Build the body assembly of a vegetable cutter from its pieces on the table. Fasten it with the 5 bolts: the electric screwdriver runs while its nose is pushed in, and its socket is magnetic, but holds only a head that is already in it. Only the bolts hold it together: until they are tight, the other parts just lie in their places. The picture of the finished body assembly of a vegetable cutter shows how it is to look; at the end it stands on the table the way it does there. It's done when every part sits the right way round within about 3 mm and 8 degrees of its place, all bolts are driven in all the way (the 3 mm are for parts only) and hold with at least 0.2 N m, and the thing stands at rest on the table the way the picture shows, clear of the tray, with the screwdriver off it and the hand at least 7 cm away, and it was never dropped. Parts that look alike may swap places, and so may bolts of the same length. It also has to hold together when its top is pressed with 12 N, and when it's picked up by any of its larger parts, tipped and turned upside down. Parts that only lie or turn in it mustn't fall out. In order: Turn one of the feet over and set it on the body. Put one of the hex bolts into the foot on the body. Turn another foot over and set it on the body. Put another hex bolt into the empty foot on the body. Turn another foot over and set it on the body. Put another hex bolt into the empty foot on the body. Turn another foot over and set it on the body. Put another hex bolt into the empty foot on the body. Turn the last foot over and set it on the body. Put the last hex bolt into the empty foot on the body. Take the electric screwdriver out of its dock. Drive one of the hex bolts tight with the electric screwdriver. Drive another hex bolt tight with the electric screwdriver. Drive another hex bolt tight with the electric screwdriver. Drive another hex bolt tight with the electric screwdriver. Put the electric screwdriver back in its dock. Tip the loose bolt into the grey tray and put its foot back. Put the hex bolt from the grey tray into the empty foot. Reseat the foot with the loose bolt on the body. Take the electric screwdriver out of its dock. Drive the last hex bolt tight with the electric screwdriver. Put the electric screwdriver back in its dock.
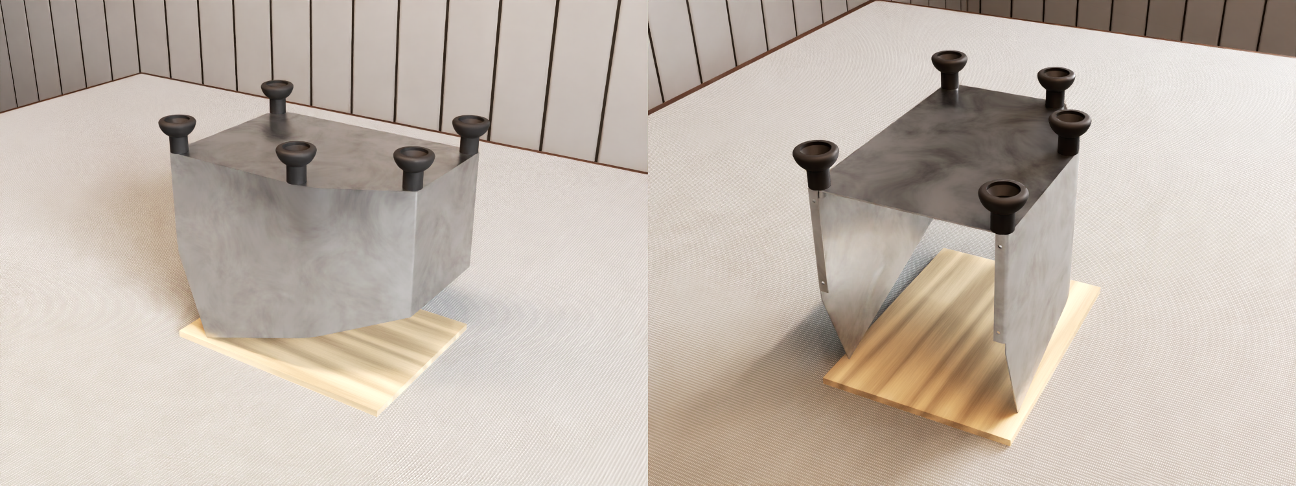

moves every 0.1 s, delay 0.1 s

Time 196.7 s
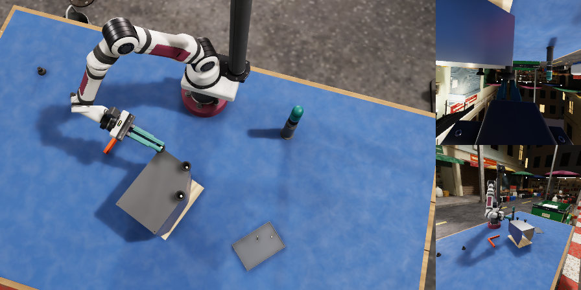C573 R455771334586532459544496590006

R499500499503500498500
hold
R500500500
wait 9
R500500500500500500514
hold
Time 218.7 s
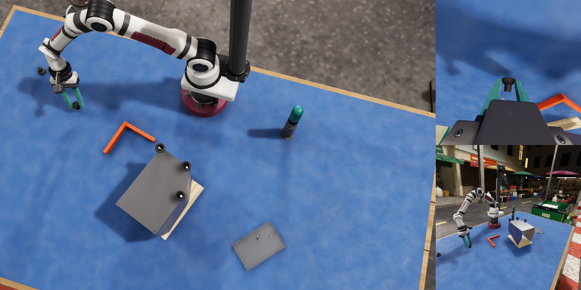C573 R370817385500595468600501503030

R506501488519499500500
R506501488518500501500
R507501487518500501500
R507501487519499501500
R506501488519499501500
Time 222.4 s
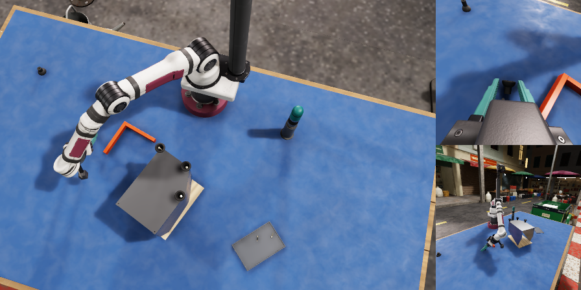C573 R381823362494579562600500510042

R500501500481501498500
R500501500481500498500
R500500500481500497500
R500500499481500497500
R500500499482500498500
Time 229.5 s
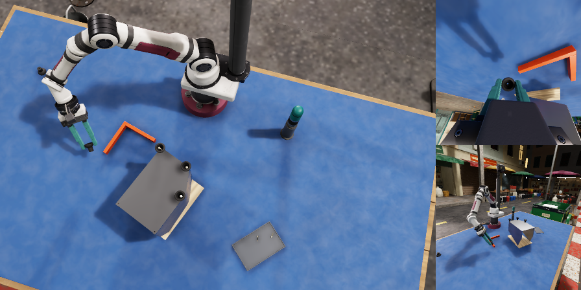C573 R390807345520583448593500536030

R518483479511486505500
R518483480511487506500
R517482479510487506500
R516482478510487506500
R515483478510487507500
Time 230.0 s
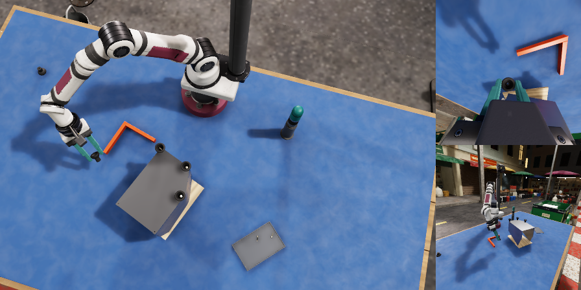C573 R399797334520594472582500558030

R514483478509487508500
R515482477509487508500
R516481476509487508500
R516482477508486508500
R515483478507486509500
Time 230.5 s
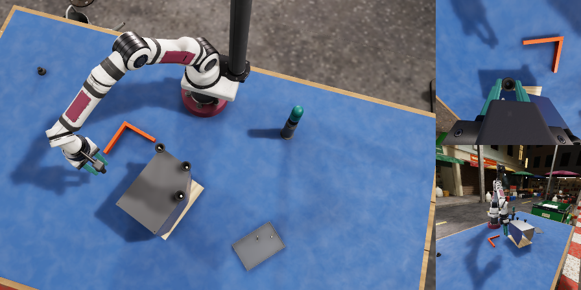C573 R407788322509599493565499576030

R514483478507487510500
R514482477507487510500
R515482476506487510500
R515481476506487511500
R515481477505487511500
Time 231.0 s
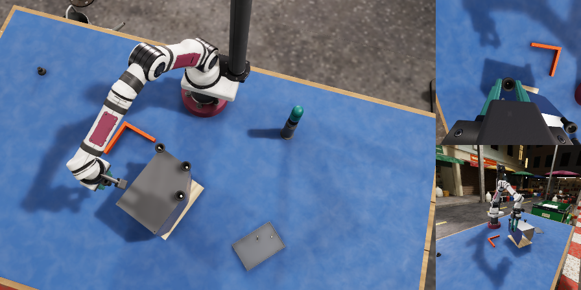C573 R415778309490599507545498590030

R515483477504486511500
R513486477504487511500
R513490478503488510500
R510496483502490508500
R507501488501493506500
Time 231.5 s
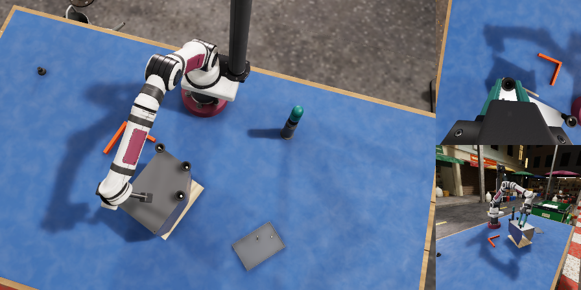C573 R422771297469594510523497597030

R504503493501496504500
R502503497500498502500
R500502499
hold
hold
hold
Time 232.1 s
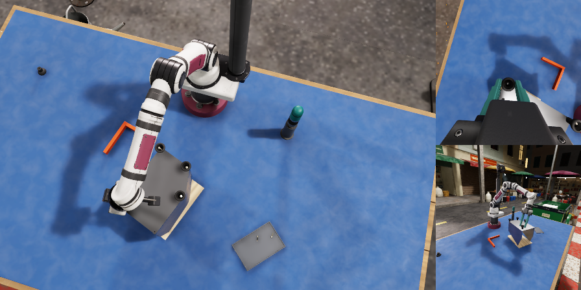C573 R423772295463593509517498598030

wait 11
R500502500
R500504500
R501506500
R501508500
R501508500
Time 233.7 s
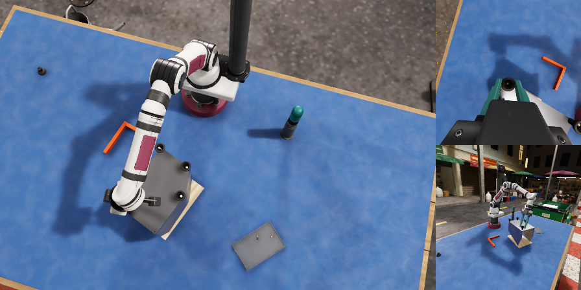C573 R424774295463593509518498598030

R500506500
R500504500
R500503500500500500514
R500501500500500500513
hold
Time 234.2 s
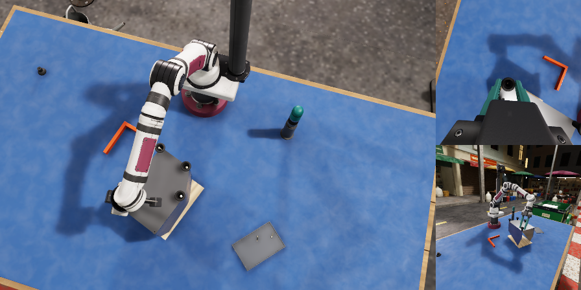C573 R424776295463593509518497598038

R500500500
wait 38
R500498500
R501495500500499500500
R502490499500498500500
R504487499500496500500
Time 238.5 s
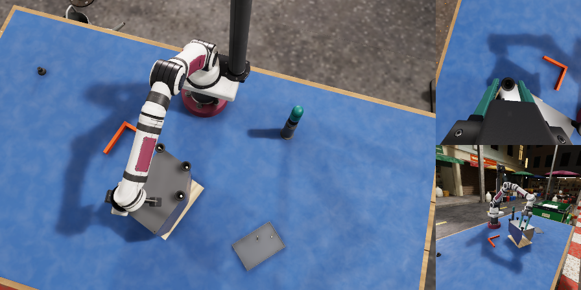C573 R424775295463593509517498599043

R507487498500492499500
R510488498500489498500
R513491497500486498500
R516495496500483498500
R517499496500481498500
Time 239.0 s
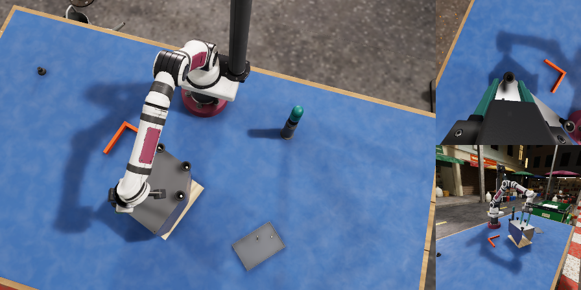C573 R428769294464593502500498600043

R517500497500481498500
R517502497501481498500
R518503497501482497500
R518503497501482497500
R518503497501481498500
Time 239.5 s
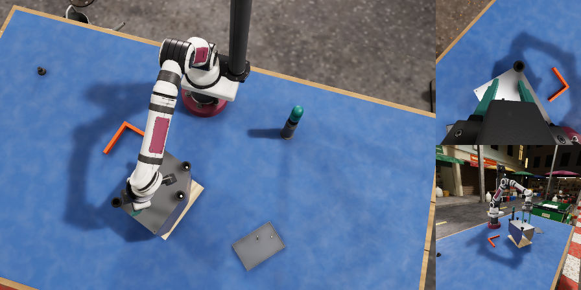C573 R438769292469595491466498594043

R518502497500481498500
R518502497501481497500
R518502496501481497500
R517503496501482498480
R517503497501482498500
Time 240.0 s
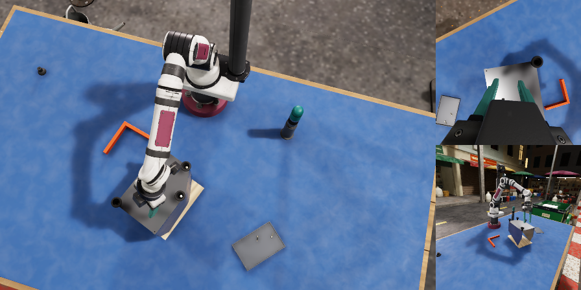C573 R447771290477596482435498576043

R517503497501481498500
R518502497501481498500
R519502497501481498500
R519503497501481498500
R518503497502481499500
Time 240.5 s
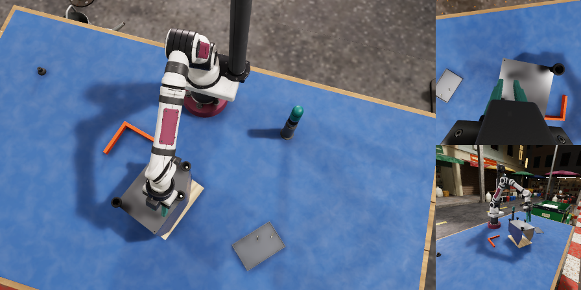C573 R456772288487597478413499548023

R518503497502481499500
R518503497501481499500
R518503497501481499500
R518504498502482499500
R517505497502482499500
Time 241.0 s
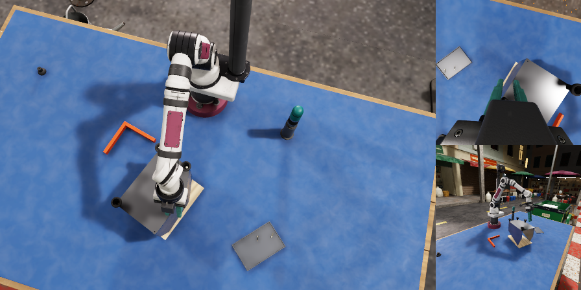C573 R466774287496597478401499514023

R517505496501481499500
R518506497501481499500
R518508498501481500500
R517510498501481500500
R517510497501481500500
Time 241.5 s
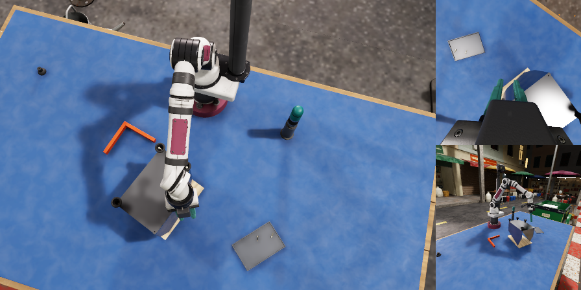C573 R475777285504598481402500479023

R517511497502481500500
R517511497502481500500
R517510498501481500500
R518510499501482500500
R518511498501482500500
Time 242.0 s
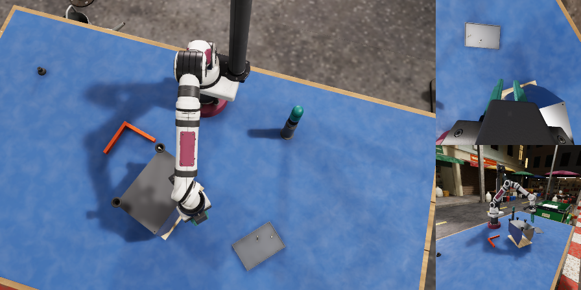C573 R484783283509599486416501446023

R517511498501481501500
R517511498500481501500
R517511498500481500500
R517510497501481500500
R517509497501481501500
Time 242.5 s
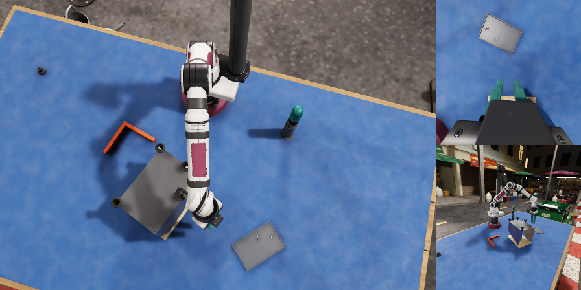C573 R493789282512599492440501420023

R517510497500481501500
R517510497500482501500
R517511498500482501500
R516512498500481501500
R516511497500481501500
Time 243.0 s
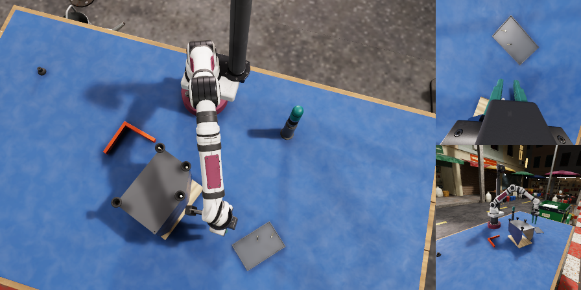C573 R502794280511599498471501404023

R517511497499481501500
R516511498499481501500
R516510498499481501500
R517511497499482501500
R518512497499482501500
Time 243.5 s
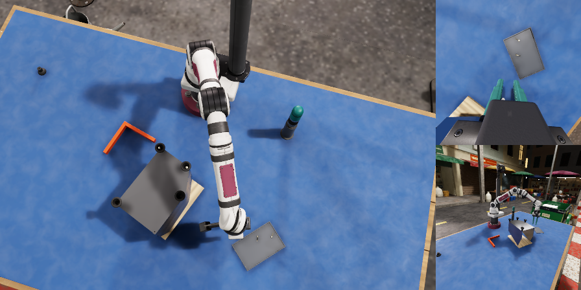C573 R511800278509600501507501400023

R517511497499481502500
R516510497499481502500
R516510497499481501500
R517511496499481501500
R517511496499482501500
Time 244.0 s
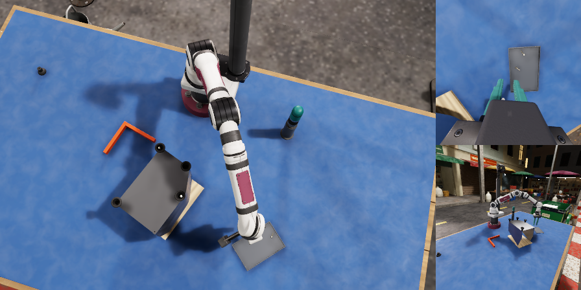C573 R520806276504600503541501409023

R517511497499482501500
R517510497498481500500
R517510497498481500500
R517510496498481501500
R517512497498482501500
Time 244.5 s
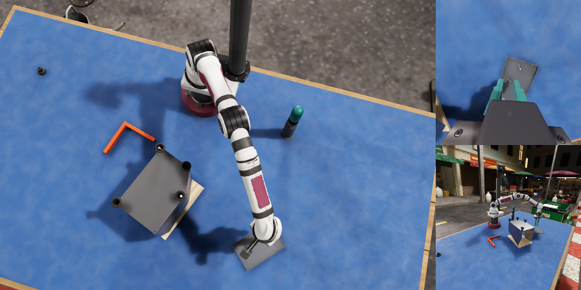C573 R530812274502600502570500429023

R516512497498483500500
R514511497499485500500
R510511497499488500500
R507511499499492500500
R504508500499496500500
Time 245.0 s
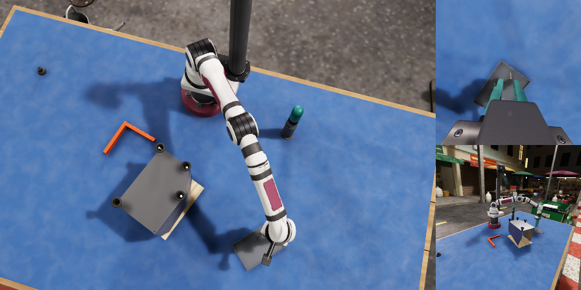C573 R538818272500600500588500453023

R502504499
R501502499
hold
hold
hold
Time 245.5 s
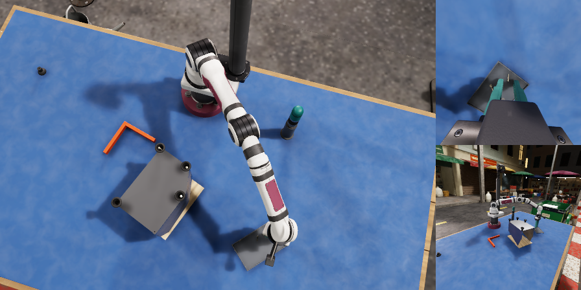C573 R539821272500600499590500456023

hold
R500500500500499500500
hold
R500500500500500500500
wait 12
R500500500500500500492
R499501499
R499504498
